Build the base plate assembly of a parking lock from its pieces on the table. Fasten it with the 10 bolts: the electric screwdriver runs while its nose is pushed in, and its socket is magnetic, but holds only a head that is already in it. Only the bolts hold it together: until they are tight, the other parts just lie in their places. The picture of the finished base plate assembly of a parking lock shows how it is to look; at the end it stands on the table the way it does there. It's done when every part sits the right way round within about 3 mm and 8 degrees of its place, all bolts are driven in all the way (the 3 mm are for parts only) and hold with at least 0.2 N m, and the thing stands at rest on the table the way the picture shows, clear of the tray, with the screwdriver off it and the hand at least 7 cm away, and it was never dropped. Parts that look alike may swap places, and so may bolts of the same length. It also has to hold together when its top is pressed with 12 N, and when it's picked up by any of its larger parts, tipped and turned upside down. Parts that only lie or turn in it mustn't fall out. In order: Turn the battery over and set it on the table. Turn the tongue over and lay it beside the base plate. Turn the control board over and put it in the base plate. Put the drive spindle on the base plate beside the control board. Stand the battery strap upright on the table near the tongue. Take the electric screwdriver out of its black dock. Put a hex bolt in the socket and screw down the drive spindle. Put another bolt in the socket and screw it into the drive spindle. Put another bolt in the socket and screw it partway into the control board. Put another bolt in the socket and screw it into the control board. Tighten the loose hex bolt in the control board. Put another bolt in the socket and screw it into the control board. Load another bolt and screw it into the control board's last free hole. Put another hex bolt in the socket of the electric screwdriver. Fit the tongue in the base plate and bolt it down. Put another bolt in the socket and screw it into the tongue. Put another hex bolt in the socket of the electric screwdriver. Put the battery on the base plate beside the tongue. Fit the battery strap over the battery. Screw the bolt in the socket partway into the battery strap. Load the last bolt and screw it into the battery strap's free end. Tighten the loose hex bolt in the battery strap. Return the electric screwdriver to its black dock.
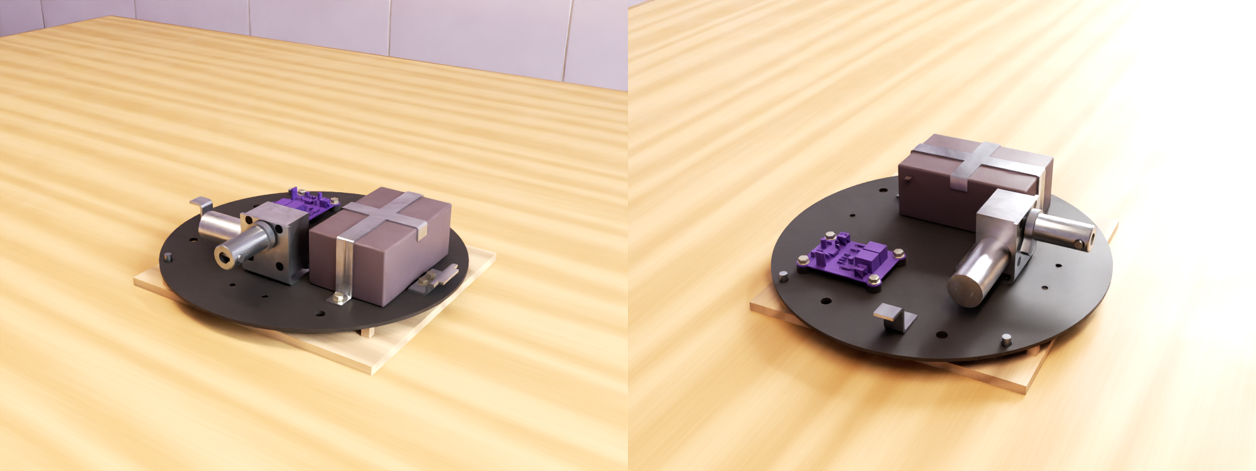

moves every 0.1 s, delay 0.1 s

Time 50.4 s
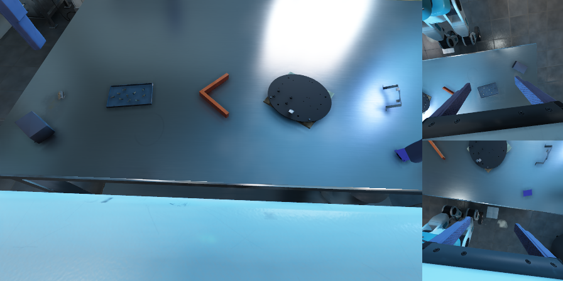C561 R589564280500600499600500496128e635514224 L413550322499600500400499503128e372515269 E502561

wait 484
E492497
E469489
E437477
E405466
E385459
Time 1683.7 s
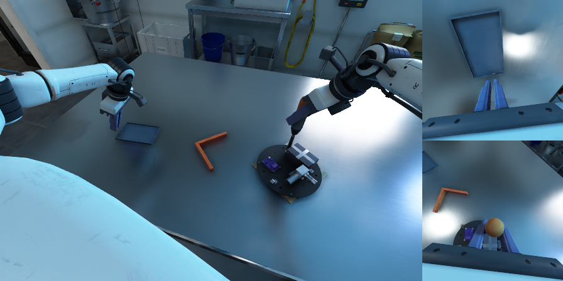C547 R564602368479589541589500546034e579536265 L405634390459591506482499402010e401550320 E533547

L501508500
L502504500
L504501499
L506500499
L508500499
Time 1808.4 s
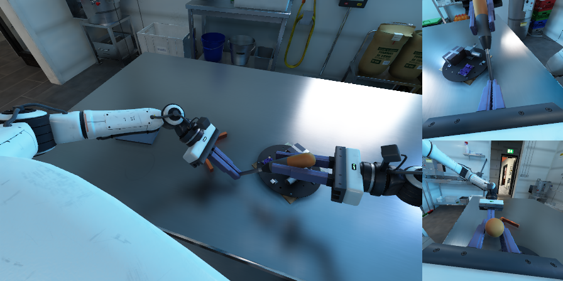C547 R539601326412526540543507590034e608572225 L521629333572563470461499408003e408567318 E533547

L500498500
hold
hold
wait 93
L501499500500500499507
L501500499
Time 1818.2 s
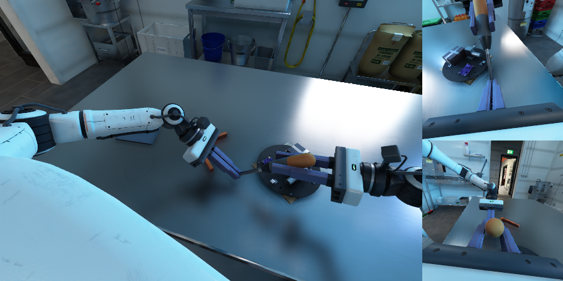C547 R539601326412526541544507590034e608572225 L521629333572563470461499408003e408567318 E533548

hold
hold
hold
R501497499 L500499500
R503495498 L499499500
R507490498 L496499501500500501500
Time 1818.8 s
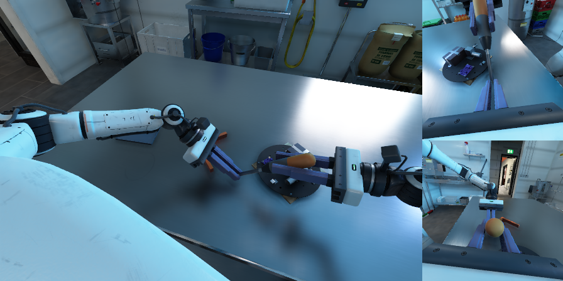C547 R539601326412526541544507590034e608572225 L521629333572562470461500408010e408568318 E533547

R510484497500500499500 L491498502
R515481499499500496500 L485495502501499504500
R520481503497500492500 L479492500501497509500
R528482509495500487500 L474490496502496515500
R536485515493501481500 L470490491503495520500
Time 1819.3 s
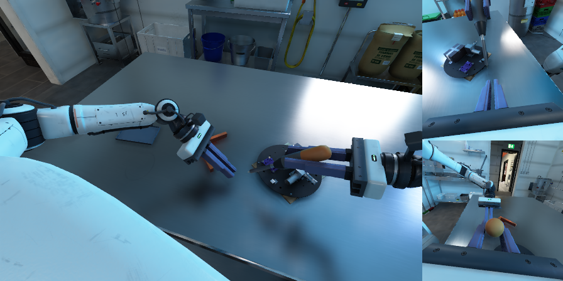C547 R546593325414533540544506590034e613564224 L515626333568568472464498407010e404563318 E533547

R541487520492501477500 L469488487504493524500
R543488522492501476500 L468487485504491526500
R542490521492501476500 L467486485505491526500
R539492518492500477500 L466485486507491526500
R532498513493500482500 L468484488507491524500
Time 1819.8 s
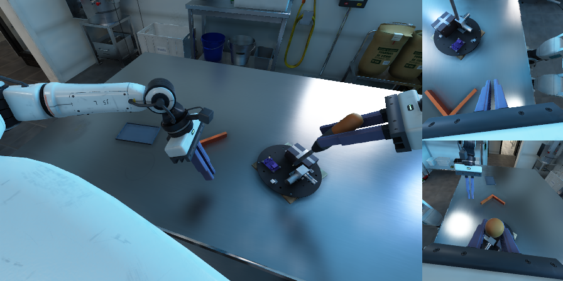C547 R570586337440574531546500589034e608537242 L496619326531594488482493402010e401551320 E533548

R523507510495501488500 L472485489506492521500
R513516507498501493500 L479489491505494516500
R503523505 L487494494503496510500
R498523505500500499500 L493497496501498506500
R497519505
